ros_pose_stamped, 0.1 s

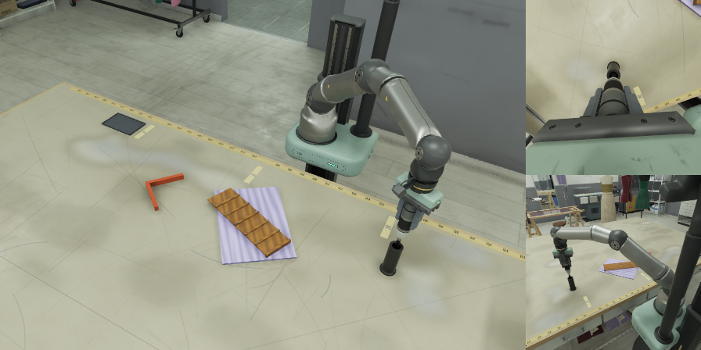R 531 437 212, 0 -1 -100, -38 -93 0, 36. Base. Camera 1444 443 1030, -69 -33 -65, -47 88 5
pose: {position: {x: 0.5310, y: 0.4370, z: 0.2119}, orientation: {x: 0.981, y: -0.192, z: 0.002, w: 0.003}}
gripper: {position: 0.0362}
base: {forward: 0.0000, left: 0.0000, turn_left: 0.000}

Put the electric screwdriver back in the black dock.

pose: {position: {x: 0.5302, y: 0.4379, z: 0.1879}, orientation: {x: 0.981, y: -0.192, z: 0.002, w: 0.003}}
gripper: {position: 0.0002}
